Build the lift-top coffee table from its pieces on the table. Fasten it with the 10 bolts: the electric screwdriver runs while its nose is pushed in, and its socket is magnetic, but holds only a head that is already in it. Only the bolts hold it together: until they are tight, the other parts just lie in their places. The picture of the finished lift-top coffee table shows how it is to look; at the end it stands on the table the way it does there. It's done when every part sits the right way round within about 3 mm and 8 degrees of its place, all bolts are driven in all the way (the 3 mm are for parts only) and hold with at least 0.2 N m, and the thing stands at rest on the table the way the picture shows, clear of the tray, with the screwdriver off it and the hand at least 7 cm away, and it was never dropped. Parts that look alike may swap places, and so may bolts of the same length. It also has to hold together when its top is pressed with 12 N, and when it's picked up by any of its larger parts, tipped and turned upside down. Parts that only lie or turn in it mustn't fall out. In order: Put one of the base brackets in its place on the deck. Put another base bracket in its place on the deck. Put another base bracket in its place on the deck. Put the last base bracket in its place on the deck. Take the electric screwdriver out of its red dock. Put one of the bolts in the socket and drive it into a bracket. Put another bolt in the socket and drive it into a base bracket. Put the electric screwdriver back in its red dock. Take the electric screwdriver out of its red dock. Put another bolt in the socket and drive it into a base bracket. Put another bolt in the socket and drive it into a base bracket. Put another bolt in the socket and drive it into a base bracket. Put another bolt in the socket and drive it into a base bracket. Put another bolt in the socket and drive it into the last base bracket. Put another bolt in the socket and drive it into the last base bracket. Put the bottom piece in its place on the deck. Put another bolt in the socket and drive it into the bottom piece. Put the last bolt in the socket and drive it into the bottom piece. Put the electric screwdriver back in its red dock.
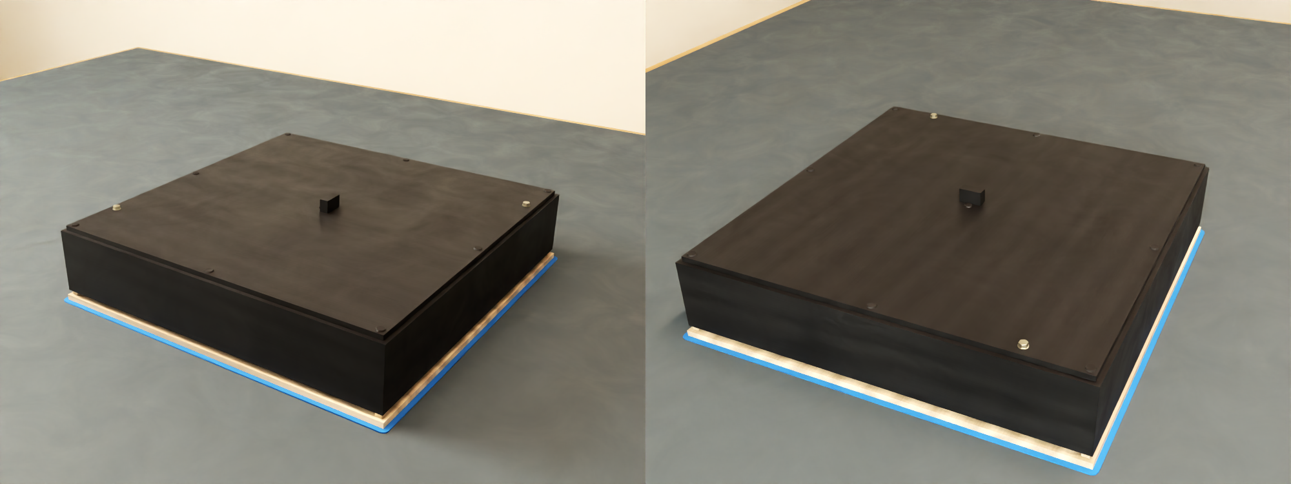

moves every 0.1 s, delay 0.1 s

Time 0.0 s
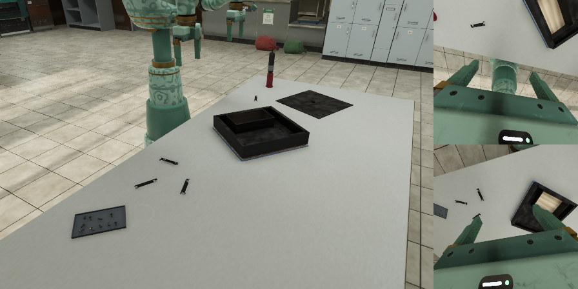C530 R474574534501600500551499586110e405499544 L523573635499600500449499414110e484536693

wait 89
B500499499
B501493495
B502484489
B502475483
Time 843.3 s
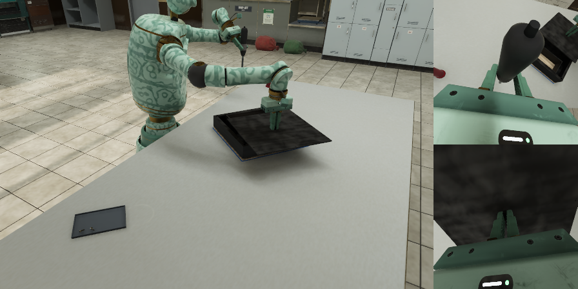C530 R555635513499600501405500469007e485583523 L536589654558568455439500421035e510589745

B475460478
B476461479
B477463480
B478466481
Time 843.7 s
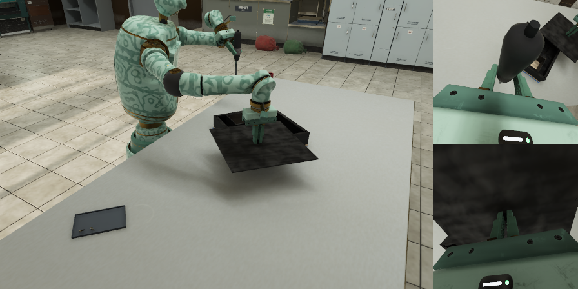C530 R538635489499600501403500474007e466583501 L527589631555568451434500425035e506589720

B481470483
B485475486
B488480489
B491485492
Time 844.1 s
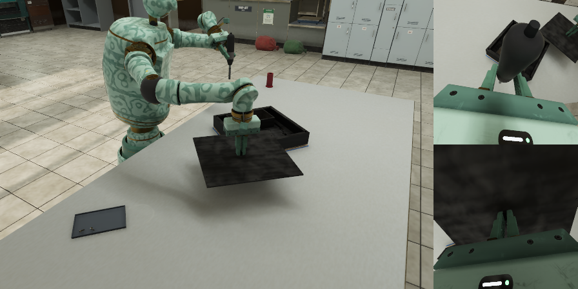C530 R520635468500600501402500480007e450583484 L517589610553568448430500429035e502589702

B495491495
hold
hold
hold
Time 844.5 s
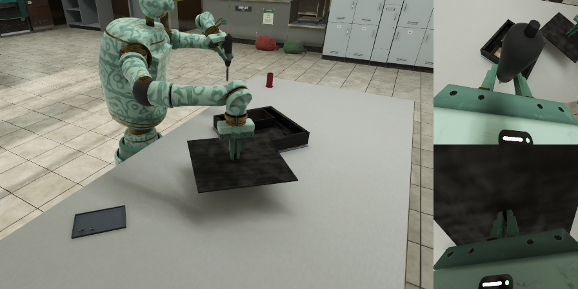C530 R516635463500600501402500481007e445583479 L515589605552568448429500430035e500589696

hold
hold
hold
hold
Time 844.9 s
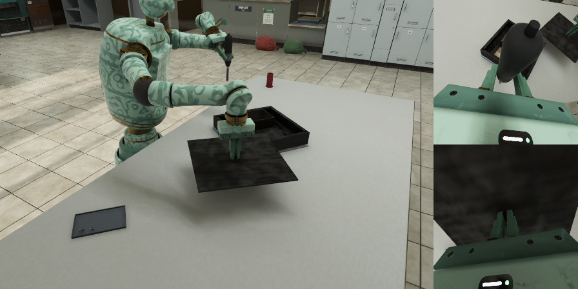C530 R516635463499600501402500481007e445583479 L515589606552568448429500430035e500589696

hold
hold
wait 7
R500498503500503500500
R501498506500506500500
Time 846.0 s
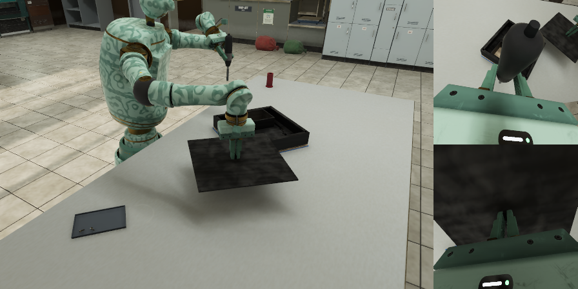C530 R516635463499600501402500482007e445583480 L515589606552568448429500430035e500589696

R504499512500512500500
R506499517500517500500
R507498521500521500500
R508498524500525500500
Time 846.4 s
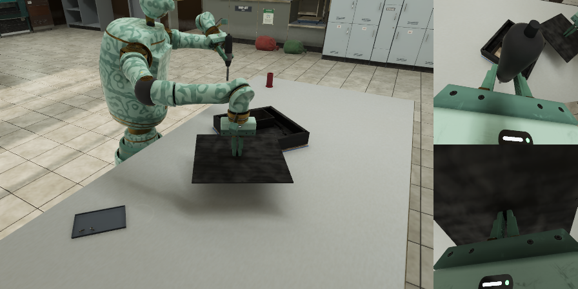C530 R518635469499600501400499503007e446583480 L515589606552568448429500430035e500589696

R508498526500526500500
R509499526500526500500
R509499525501526500500
R509498525501526500500
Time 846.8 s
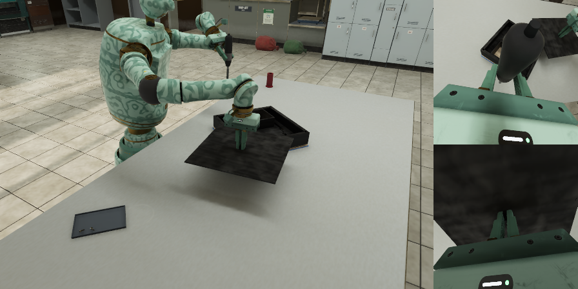C530 R522635479500600501408499538007e449582481 L515589606552568448429500430035e500589696

R509498525500526500500
R508499526500526500500
R508499525500526500500
R509498525500527500500
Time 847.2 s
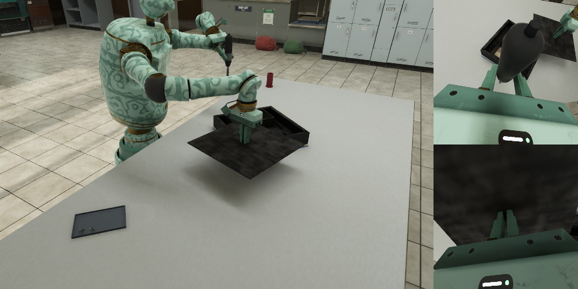C530 R526635490500600501431499572007e454582483 L515589606552568448429500430035e500589696

R509498525500527500500
R509499525500526500500
R509499525500526499500
R508499525500526499500e512493508
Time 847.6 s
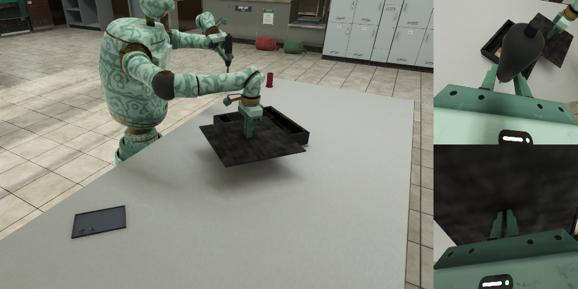C530 R531636502500600501472499596007e459581487 L515589606552568448429500430035e500589696

R508498525500526500500
R509498525500526500500
R509499525500526500500
R509499525500526500500
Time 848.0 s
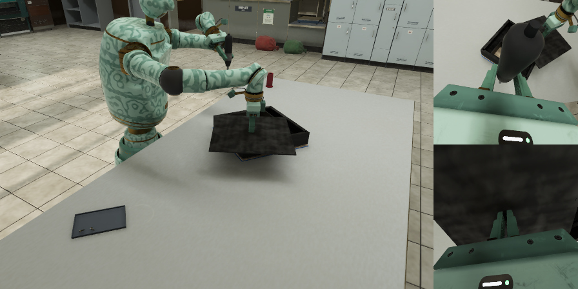C530 R535636513501600500513499599007e465578491 L515589606552568448429500430035e500589696

R508498525500526500500
R509498525500526499500
R509499525500526499500
R509499525500527500500
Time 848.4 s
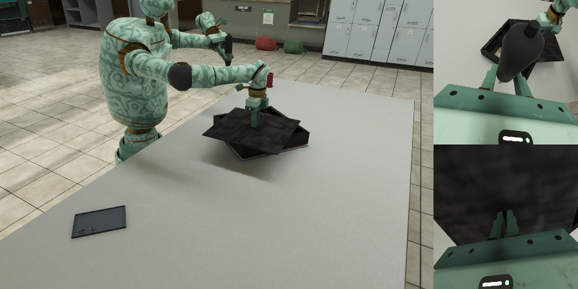C530 R540636524501600500552499585007e471576496 L515589606552568448429500430035e500589696

R508499525500526500500
R508499526500526499500
R508499525500524499500
R508500525500521500500
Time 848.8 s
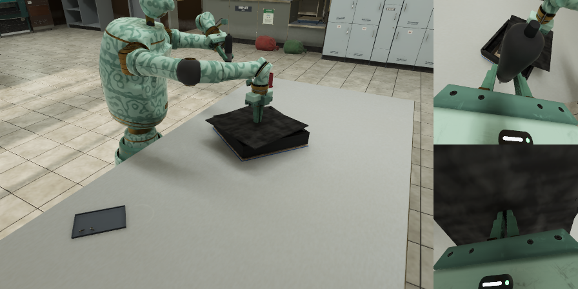C530 R543636535501600500582499557007e477574503 L515589606552568448429500430035e500589696

R508502524501515500500
R508504522500509500500
R507504519500505500500
R506504517
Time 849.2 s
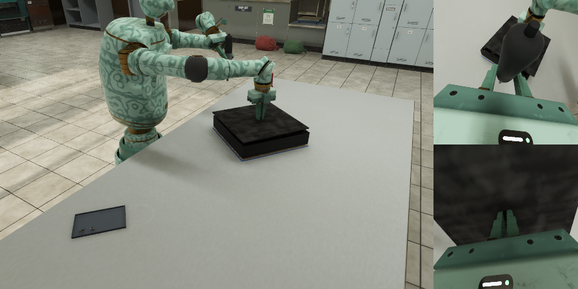C530 R547638545500600500592500539007e483574511 L515589606552568448429500430035e500589696

R504503512
R502501508
hold
R499499501
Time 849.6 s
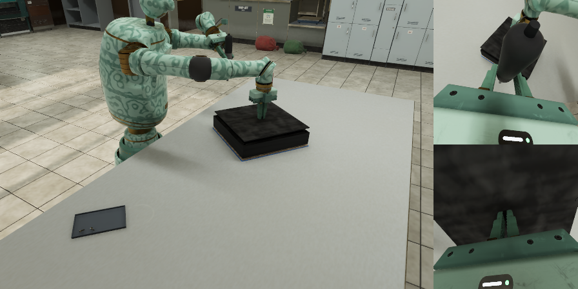C530 R549640550501600500592499538007e486575516 L515589606552568448429500430035e500589696

hold
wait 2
R499498500500501500500
hold
hold
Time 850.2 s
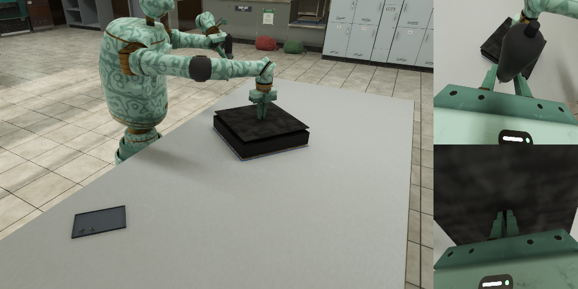C530 R549640550501600500592499538007e486575516 L515589606552568448429500430035e500589696

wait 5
R499501501
R498503502
R498506502
R498507502
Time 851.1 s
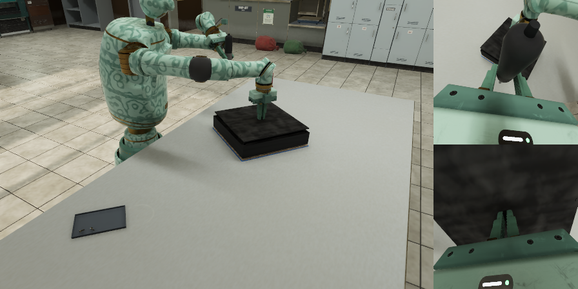C530 R549641551501600500593499538007e486576516 L515589606552568448429500430035e500589696

R498505502
R499503501
R499501500
R499501500
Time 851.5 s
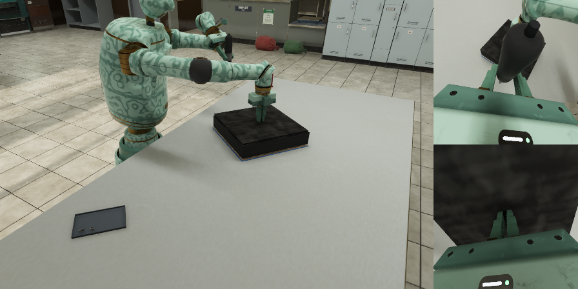C530 R549644551500600500593500538007e486577516 L515589606552568448429500430035e500589696

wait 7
R499500500
R499498500
R499497499
R500497497
R501498496
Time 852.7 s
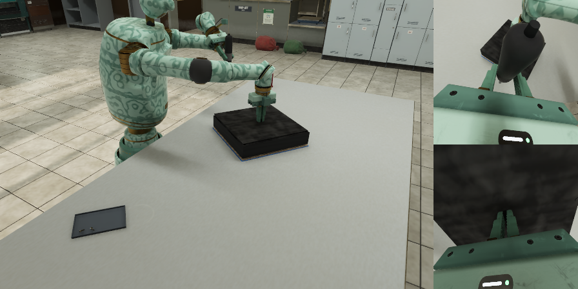C530 R549644551500600500593500538007e486577516 L515589606552568448429500430035e500589696

R501500498
R500500500
R499500501
hold
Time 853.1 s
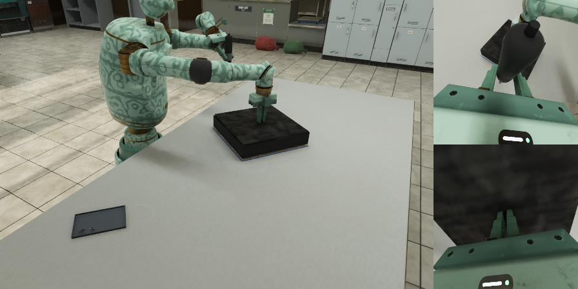C530 R549644550500600500593500538007e486577516 L515589606552568448429500430035e500589696

R498500500
R499500499
R500501500
hold
R499502501
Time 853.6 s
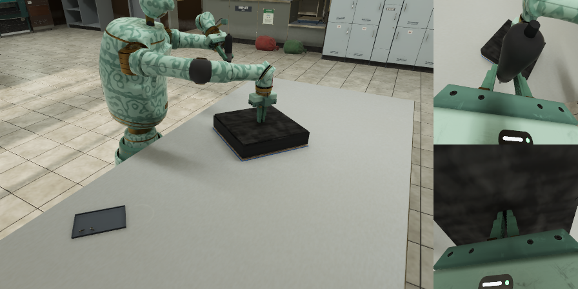C530 R549644550500600500593500538007e486577516 L515589606552568448429500430035e500589696

hold
R499503499
hold
hold
R499503500
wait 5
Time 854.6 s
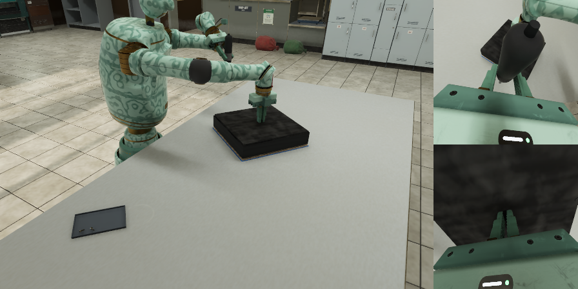C530 R549644550501600500593499538007e486577516 L515589606552568448429500430035e500589696

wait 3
R499502500
R499499500
R499497500
hold
hold
R499499500
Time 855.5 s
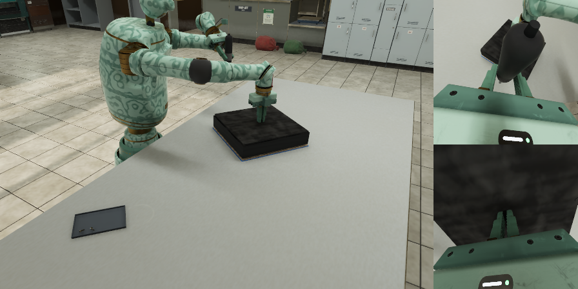C530 R549644550501600500593499538007e486577516 L515589606552568448429500430035e500589696

R500500500
R499500501
R499500501
R499500500
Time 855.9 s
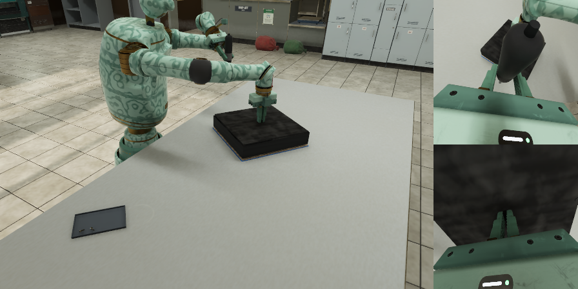C530 R549644550501600500593500538007e486577516 L515589606552568448429500430035e500589696

hold
R501501500
R500501501
R499502501
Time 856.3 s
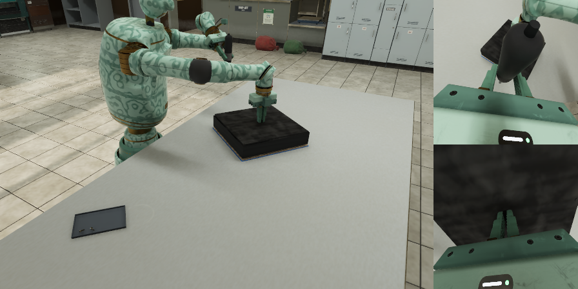C530 R549644550500600500593500538007e486577516 L515589606552568448429500430035e500589696

hold
R499503500500499500500
hold
hold
hold
R499503501
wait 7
R499501501
R499498501
R499497501
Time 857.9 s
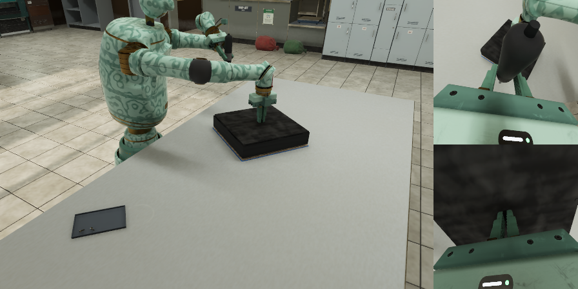C530 R549644550501600500593499538007e486577516 L515589606552568448429500430035e500589696

hold
R499498500
R499500499
R499500500
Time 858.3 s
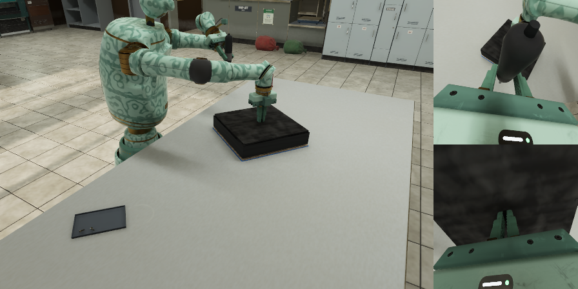C530 R549643550501600500592499538007e486577516 L515589606552568448429500430035e500589696

R499500501
hold
R499500499
hold
R500501500
hold
R499502500
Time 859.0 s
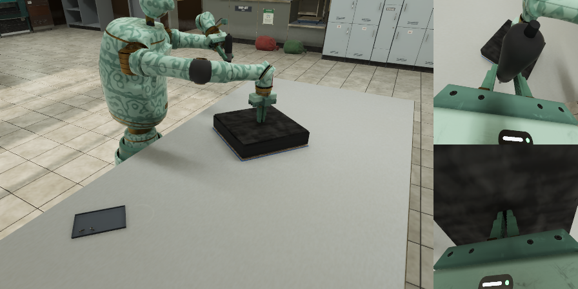C530 R549644550501600500592500538007e486577516 L515589606552568448429500430035e500589696

hold
R499503499
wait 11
R499501500
R499498500
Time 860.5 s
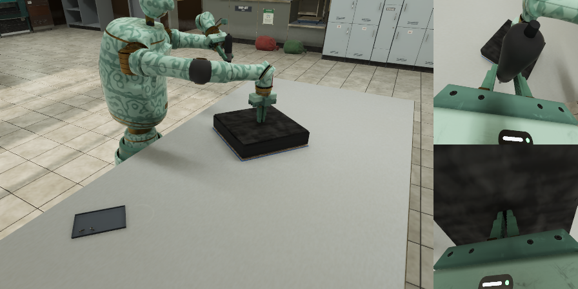C530 R549644550501600500592499538007e486577516 L515589606552567448429500430035e500589696

R499497500
hold
R499498500
R500500500
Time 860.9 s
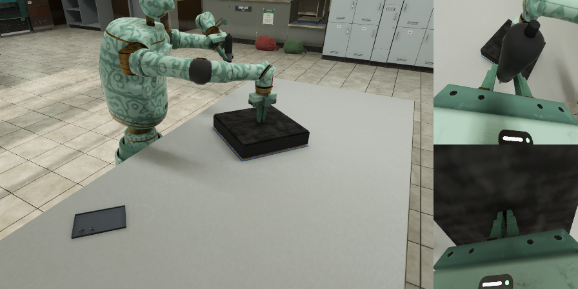C530 R549644550501600500592499538007e486577516 L515589606552568448429500430035e500589696

Re501497501
R499499501
hold
R499500499
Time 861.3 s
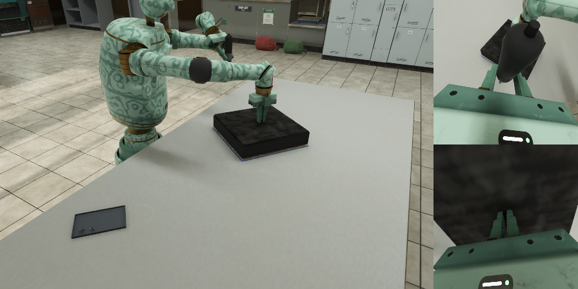C530 R549644550501600500592499538007e486577516 L515589606552568448429500430035e500589696

hold
R500500501
R500500502
R499501502
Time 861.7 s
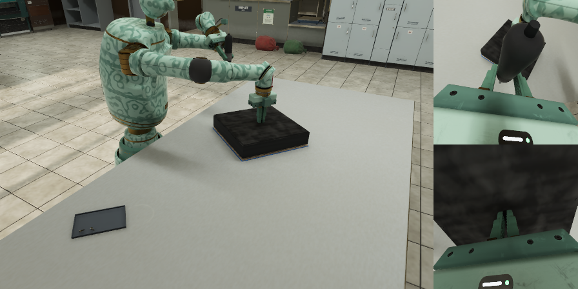C530 R549644550501600500592500538007e486577516 L515589606552568448429500430035e500589696

R499501501
R500501500
hold
hold
R500501501
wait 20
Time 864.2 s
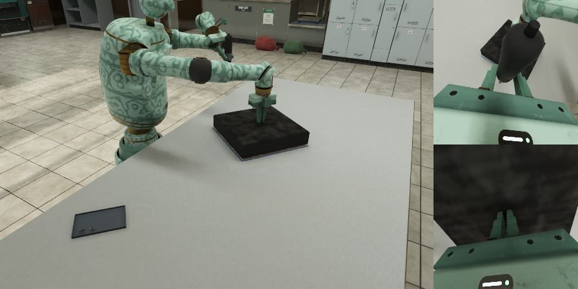C530 R549644550501600500592500538007e486577516 L515589606552568448429500430035e500589696

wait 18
R500500501
hold
R500499501
R500500501500500500517
hold
hold
hold
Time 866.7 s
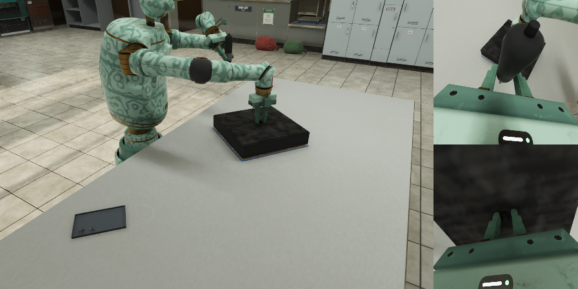C530 R549644550500600500592500538024e486577516 L515589606552568448429500430035e500589696

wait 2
R499498500
R499496500
R499491500
R499483500
R499478500
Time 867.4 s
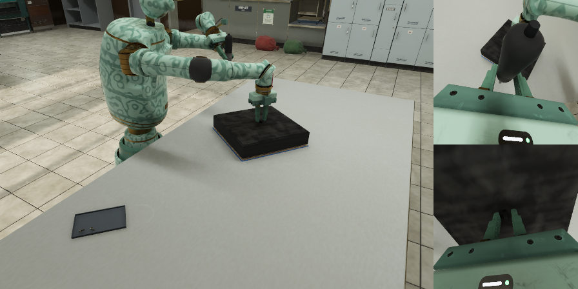C530 R549642550501600500592500538024e486576516 L515589606552568448429500430035e500589696

R500476500
R500478501
R499483501
R499490500
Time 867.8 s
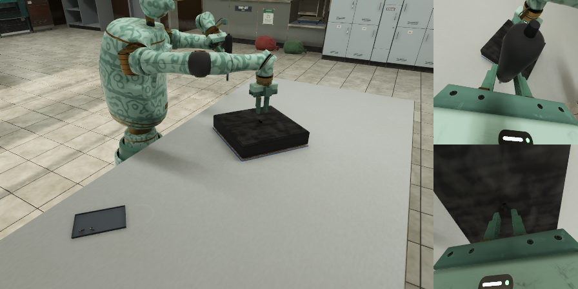C530 R549632550501600500592500538024e486571516 L515589606552568448429500430035e500589696

hold
hold
R499499500
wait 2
B499498498
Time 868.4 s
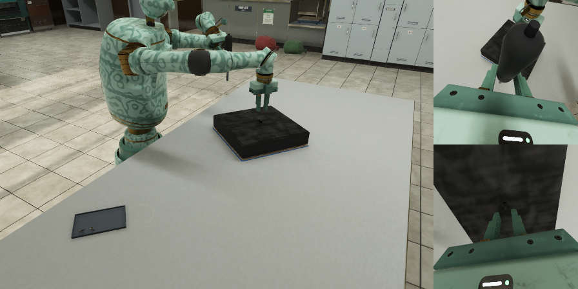C530 R549630550500600500592500538024e485569516 L515589606552568448429500430035e500589696

B497490491
B493479482
B489470474
B486463467
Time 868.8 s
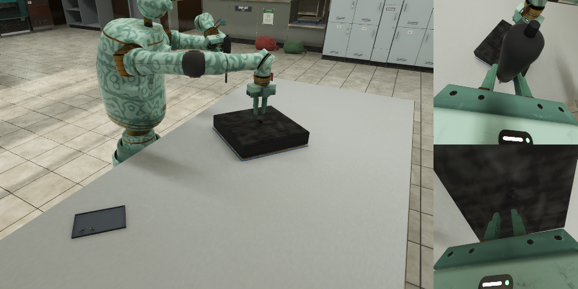C530 R545630542500600499593500536024e481569509 L513590599550567446427499432035e501589688

B484458463
B483457462
B484459463
B486464468
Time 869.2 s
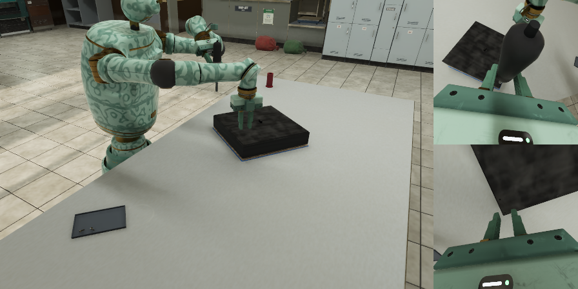C530 R525631504500600500597500524024e460569483 L500589564543568440419500441035e500589659

B489471475
B494481484
B498491492
B498491492
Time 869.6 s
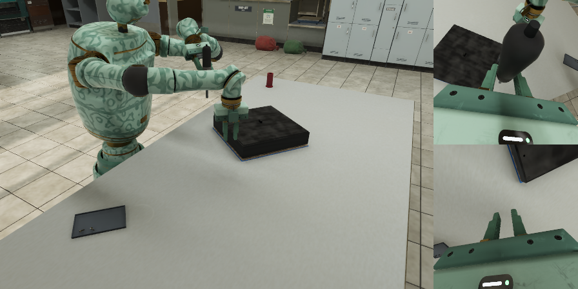C530 R513630486501600500598499517024e444570466 L492589547540568438416500446035e497589639

B497481484
B496469475
B495460467
B494455462
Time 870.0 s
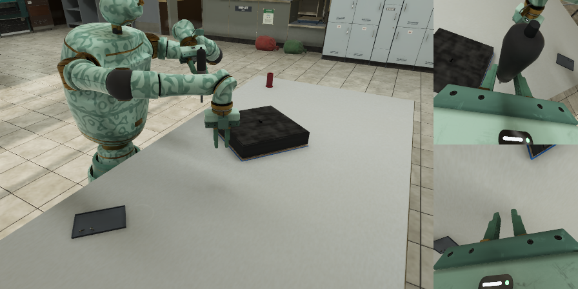C530 R502630468500600499599500511024e434569455 L485589531535568435412500452035e496589625

B493452461
B493455463
B494460467
B496470475
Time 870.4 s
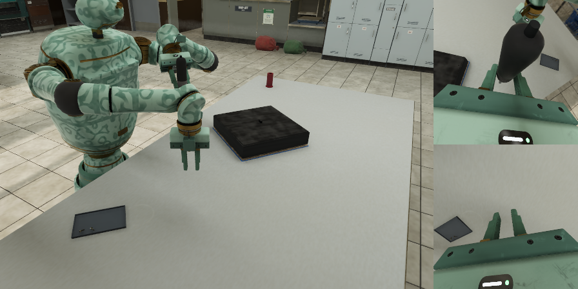C530 R481630439500600500600500501024e410569431 L471589504529568432408500461035e491589593

B498482485
hold
hold
hold
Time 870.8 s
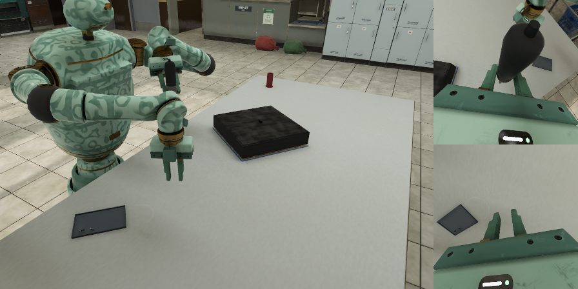C530 R471630426500600500600500496024e398570422 L463589491525568431406500466035e488589579

hold
hold
hold
hold
